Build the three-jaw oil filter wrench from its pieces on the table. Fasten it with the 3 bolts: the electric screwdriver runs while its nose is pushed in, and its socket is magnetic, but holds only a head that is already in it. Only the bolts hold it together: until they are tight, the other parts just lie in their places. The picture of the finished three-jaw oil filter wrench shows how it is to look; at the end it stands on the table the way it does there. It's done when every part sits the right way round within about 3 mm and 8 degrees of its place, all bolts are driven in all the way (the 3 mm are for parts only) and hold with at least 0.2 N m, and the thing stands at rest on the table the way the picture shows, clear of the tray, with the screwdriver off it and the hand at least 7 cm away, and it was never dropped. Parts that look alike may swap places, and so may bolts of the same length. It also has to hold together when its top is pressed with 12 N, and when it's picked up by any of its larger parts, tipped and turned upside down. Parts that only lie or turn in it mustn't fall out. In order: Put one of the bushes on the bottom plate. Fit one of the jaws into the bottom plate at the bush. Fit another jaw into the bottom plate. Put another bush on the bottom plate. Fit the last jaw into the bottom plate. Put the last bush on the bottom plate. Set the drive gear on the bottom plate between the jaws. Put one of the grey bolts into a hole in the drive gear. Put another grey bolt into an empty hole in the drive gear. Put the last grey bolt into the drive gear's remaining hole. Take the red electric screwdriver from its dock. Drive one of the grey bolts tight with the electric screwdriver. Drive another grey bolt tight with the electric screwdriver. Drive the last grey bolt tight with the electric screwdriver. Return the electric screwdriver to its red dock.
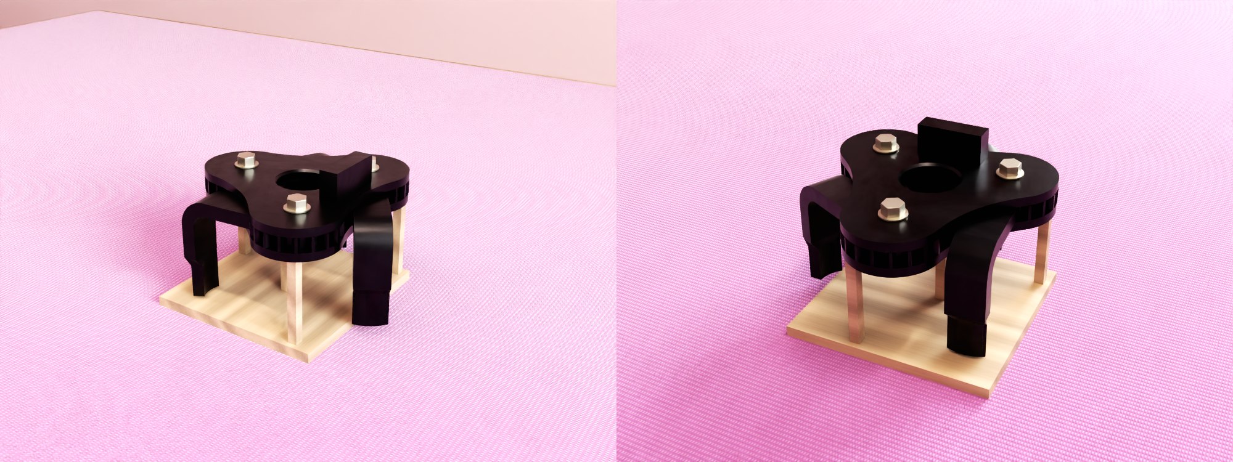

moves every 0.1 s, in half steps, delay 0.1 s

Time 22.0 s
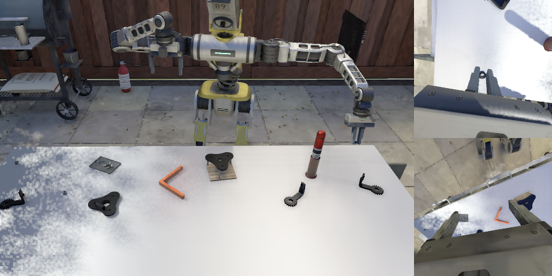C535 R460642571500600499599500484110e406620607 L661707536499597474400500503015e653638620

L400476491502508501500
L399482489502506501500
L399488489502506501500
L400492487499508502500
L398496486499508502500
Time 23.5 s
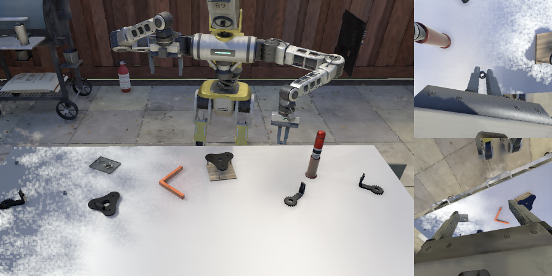C535 R460641570500600499599500484110e406619607 L576702526494597476403500524015e638637580

L398504492500508500500e437498430
Re503506499 L399500491500506500500
L399498491499506502500e427498439
L396498492499508502500
L395496489499508502500
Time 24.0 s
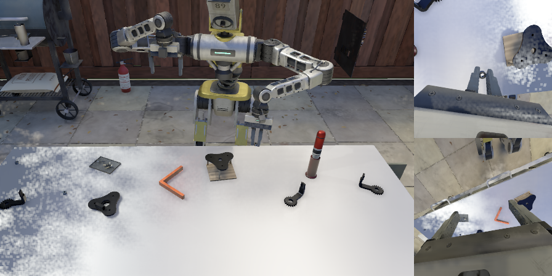C535 R460641570500600499599500484110e406619607 L548701524493597476405500530015e618637563

L400508493500508500500
L409518492498506499500
L423530494497504501500
L453532494499504502500e456512485
L482526497
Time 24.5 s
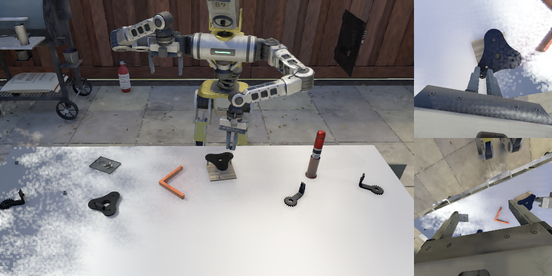C535 R459642571500600499599500484110e406620607 L526708522491597476406500535015e599641554

L496512499
hold
L500502500
hold
hold
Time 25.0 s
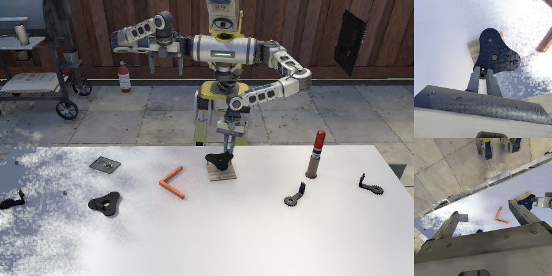C535 R460642571500600499599500484110e407620607 L525709522491597476407500536015e598641554

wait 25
L500504500
L500512500
L499518497
L499520497
L500516500
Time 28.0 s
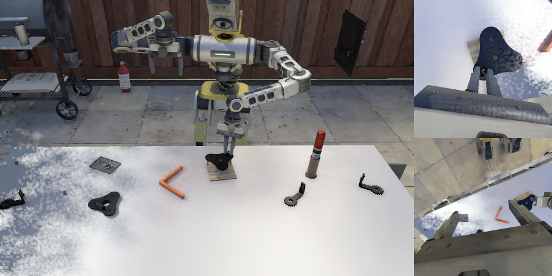C535 R460642571500600499599500484110e407620607 L525712521491597476407500536015e597643554

L499508502
hold
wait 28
L499502502500500500515
L500502500500500500508
hold
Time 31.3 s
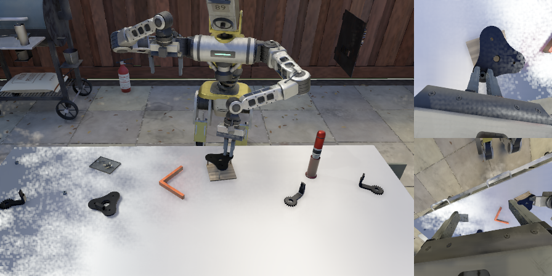C535 R460642571500600499599500484110e407620607 L525713521491597476407500535025e597643554

hold
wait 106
L499492502
L499480502
L510462506503500499500
L527446513
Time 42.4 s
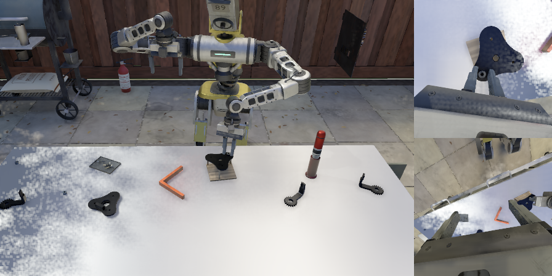C535 R459642571500600499599500484110e407620607 L525710522491597476407500536023e599641554

L550440521505500498500
L572446530508500497500
L587456536510500495500
L592462540510500495500
L594466541510500495500
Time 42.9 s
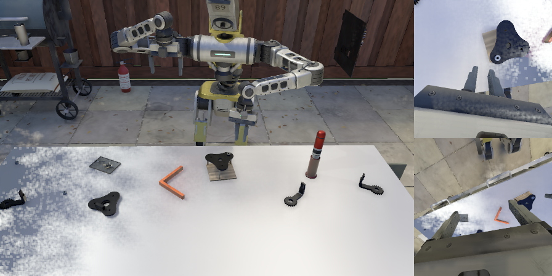C535 R460642571500600499599500484110e407620607 L543696529494598482407500536023e617635562

L595470541510500495500e575484555
L595470541512500496500
L595470541513500494500
L596470540511500494500
L596468540510500495500
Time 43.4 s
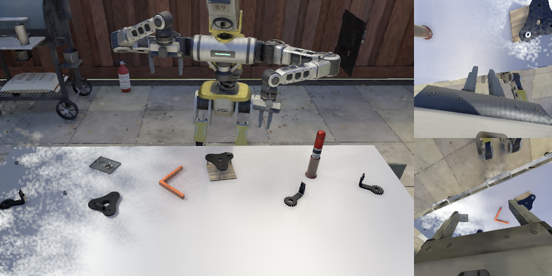C535 R460642571500600499599500484110e407620607 L569687541497600492407500536023e636632579

L591470537510500495500
L583476535510500495500
L564482527508500497500
L542486519505500498500
L522492509
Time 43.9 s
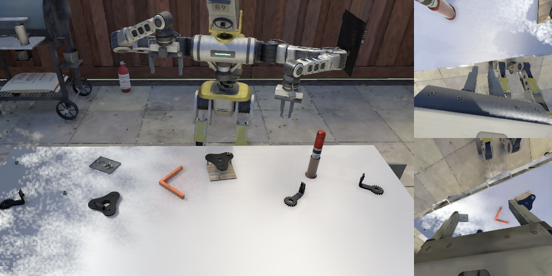C535 R460642571500600499599500484110e407620607 L590680550500600499407500536023e646634595

L507498503503500499500
hold
hold
hold
hold
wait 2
